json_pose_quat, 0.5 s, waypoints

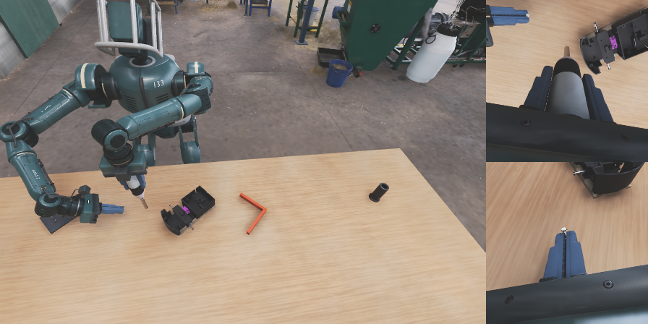R 518 -106 65, -14 81 -58, 90 35 27, 2. L 550 5 256, 0 0 -100, 0 100 0, 37. Base. Camera 1007 234 863, -64 15 -75, 15 99 6
{"right": {"position": [0.518, -0.106, 0.065], "rotation": [0.297, -0.449, -0.765, -0.352], "gripper": 0.002}, "left": {"position": [0.550, 0.005, 0.256], "rotation": [0.002, -0.002, -1.000, 0.000], "gripper": 0.037}, "base": [0.000, 0.000, 0.000]}

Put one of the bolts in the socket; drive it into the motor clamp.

{"right": {"position": [0.543, -0.046, 0.079], "rotation": [0.424, -0.493, -0.649, -0.396], "gripper": 0.000}, "left": {"position": [0.550, 0.005, 0.259], "rotation": [0.000, 0.000, -1.000, 0.001], "gripper": 0.001}}
